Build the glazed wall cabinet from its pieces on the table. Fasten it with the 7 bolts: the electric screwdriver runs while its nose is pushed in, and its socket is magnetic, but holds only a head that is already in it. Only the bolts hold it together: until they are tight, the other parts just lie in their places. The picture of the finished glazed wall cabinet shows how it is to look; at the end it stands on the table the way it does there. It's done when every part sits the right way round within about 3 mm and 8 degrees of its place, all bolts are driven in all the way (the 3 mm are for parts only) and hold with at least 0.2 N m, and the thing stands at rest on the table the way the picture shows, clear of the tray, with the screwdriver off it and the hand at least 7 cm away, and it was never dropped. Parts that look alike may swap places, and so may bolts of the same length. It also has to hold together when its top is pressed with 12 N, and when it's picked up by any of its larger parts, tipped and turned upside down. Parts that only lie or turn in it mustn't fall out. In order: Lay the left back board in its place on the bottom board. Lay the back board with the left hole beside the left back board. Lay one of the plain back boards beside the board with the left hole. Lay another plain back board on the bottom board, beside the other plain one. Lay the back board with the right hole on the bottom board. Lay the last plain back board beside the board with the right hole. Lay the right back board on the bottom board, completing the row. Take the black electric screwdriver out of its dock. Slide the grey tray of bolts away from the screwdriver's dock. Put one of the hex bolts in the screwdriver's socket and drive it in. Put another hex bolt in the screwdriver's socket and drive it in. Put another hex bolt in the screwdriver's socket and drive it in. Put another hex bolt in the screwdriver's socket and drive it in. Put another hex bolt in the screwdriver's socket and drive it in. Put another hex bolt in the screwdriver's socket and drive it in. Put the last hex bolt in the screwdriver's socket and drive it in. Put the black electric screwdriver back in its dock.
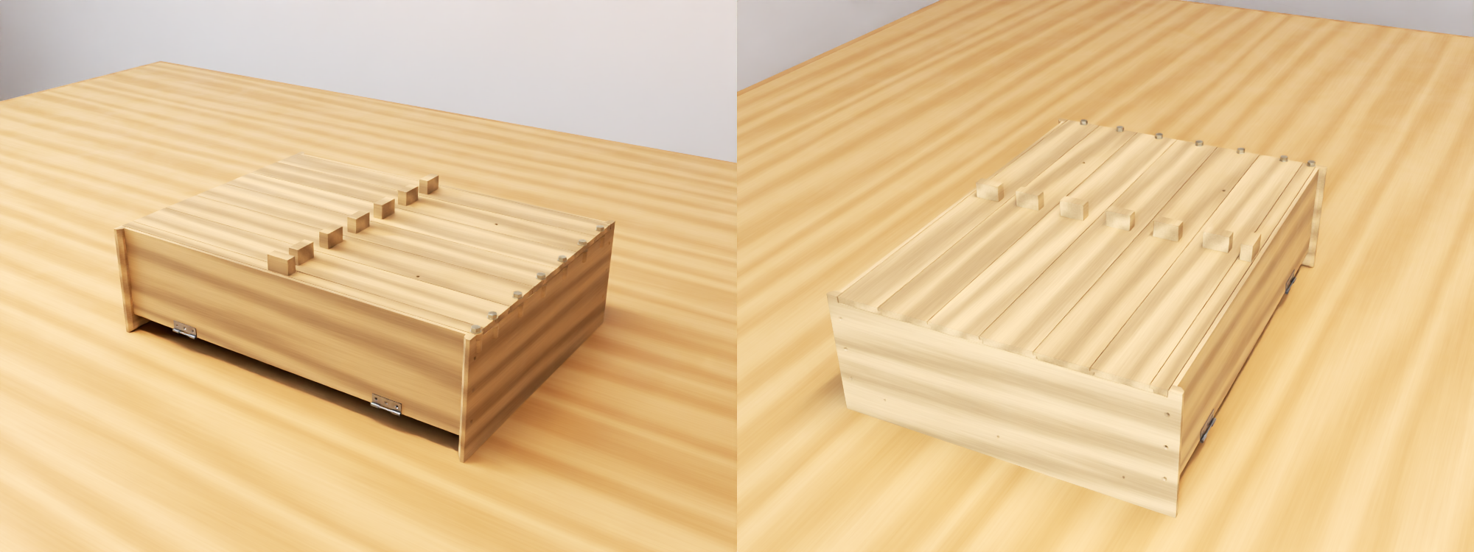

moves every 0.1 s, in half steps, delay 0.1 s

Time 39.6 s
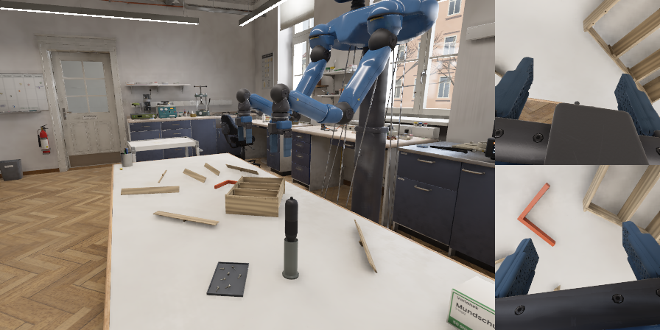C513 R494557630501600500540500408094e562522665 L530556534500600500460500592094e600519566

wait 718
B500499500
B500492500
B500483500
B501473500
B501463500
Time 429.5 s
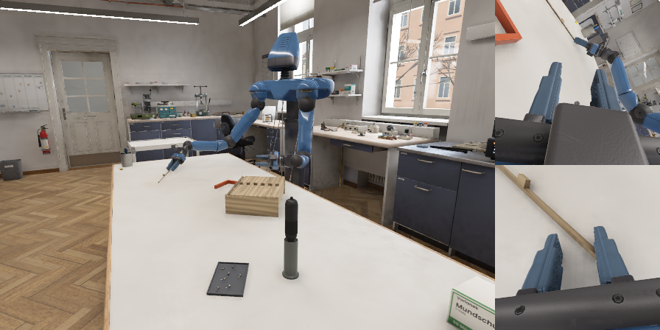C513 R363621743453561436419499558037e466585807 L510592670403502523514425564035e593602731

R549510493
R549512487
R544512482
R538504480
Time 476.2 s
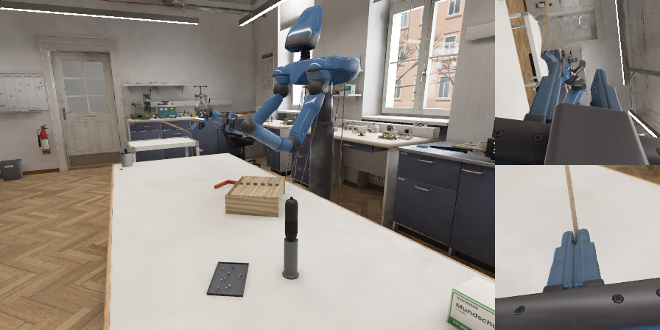C513 R404556739452545425413488548004e505562783 L451531660425487565521402505035e560566659

R542512418480502516500 L429522529554506461500
R542512418480502516500 L429522529554504463500
R544512418480502518500 L429524527554504463500
R544512418480504518500 L431526528554506463500
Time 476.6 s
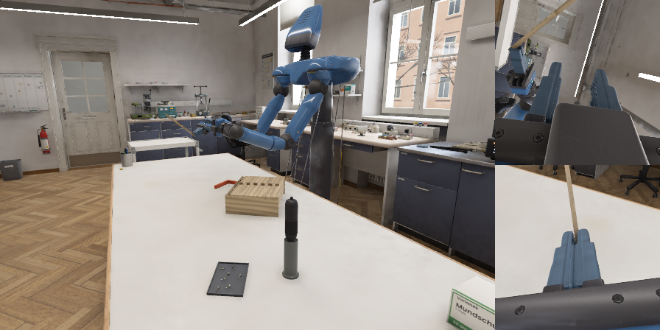C513 R413558721446527421416484552004e519571778 L435536667424483562492407465035e552562662

R544512420480504518500 L437526528550506465500
R541512426482502518500 L452518522539504474500
R537510431482502516500 L466510515526502482500
R529508447487502513500 L483504506513500491500
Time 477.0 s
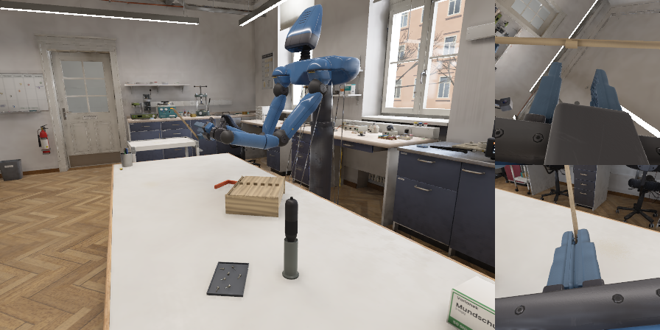C513 R422561704441509419420481556004e531575774 L424540672422481560473425440035e545557663

R522506464491502507500
R510502481496502504500 L500500500
R503500494498500502500
hold
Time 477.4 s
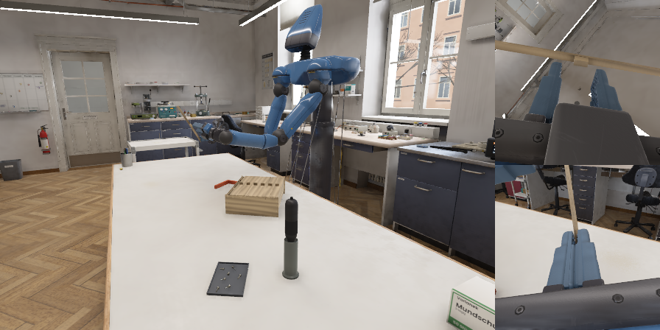C513 R424562699440503420421480558004e533576773 L423540672422480559472426438035e545557664

hold
hold
R502498500
hold
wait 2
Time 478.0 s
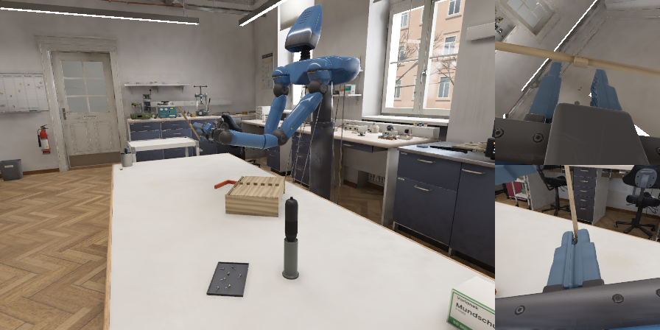C513 R424562699440503420421480558004e533576773 L423540672422480559472426439035e545557664

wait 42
L500498502
L487494509
L472490515502498500500
L470488515502498502500
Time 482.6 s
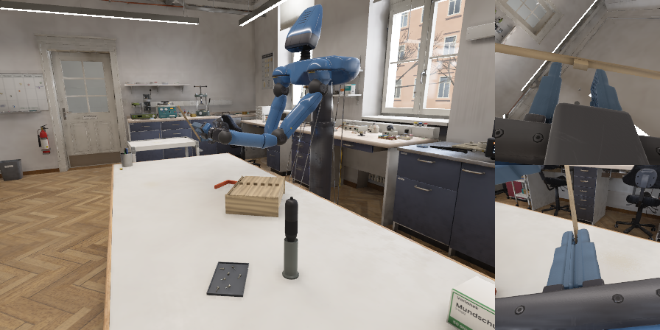C513 R425562699440503420421480558004e533576773 L420539674422480559472427438035e542555664

L477490512
L481490512
L485494511
L491496507
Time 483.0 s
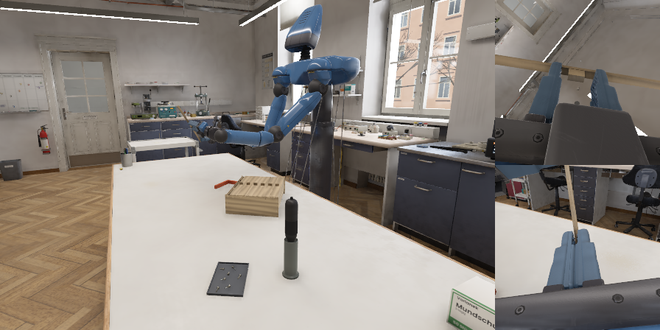C513 R424562699440503420421480558004e533576773 L415538676422479558473426438035e538552665

hold
L500498500
L500498500500500500464
hold
hold
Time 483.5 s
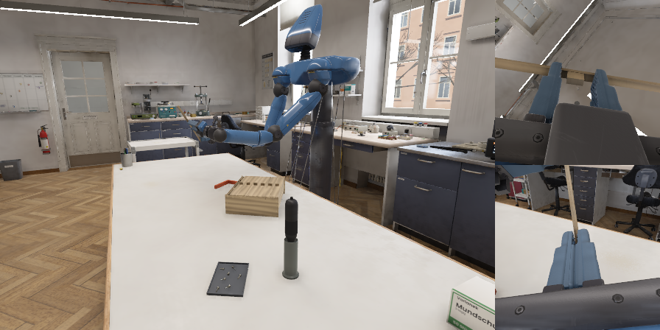C513 R424562699440503420421480558004e533576773 L415537677421479558473427438035e538551665

hold
hold
L500498498
hold
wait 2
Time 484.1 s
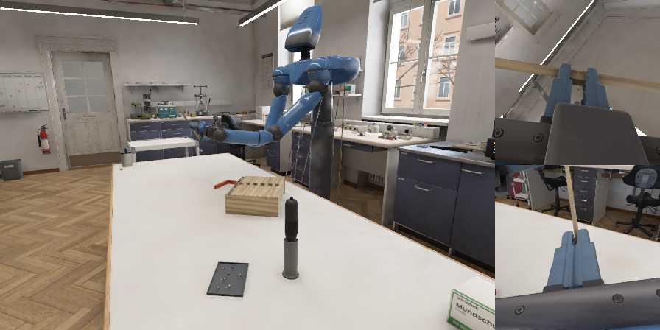C513 R424562699440503420421480558004e533576773 L415538677422479558473426438016e538551665

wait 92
R500500502500500500516
hold
hold
hold
hold
hold
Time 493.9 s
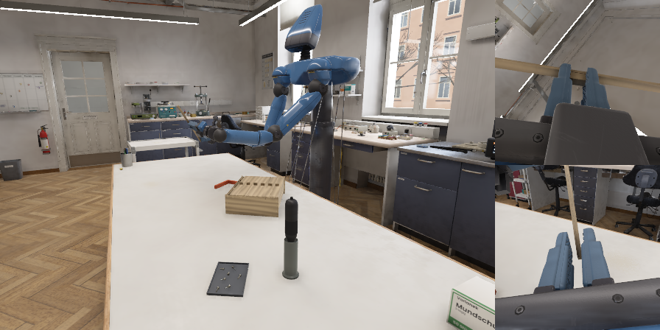C513 R424562699440503420421480558020e533576773 L415537676421479558473426438016e538551665

R502498500
R511498513
R521498528
R522496538506498499500
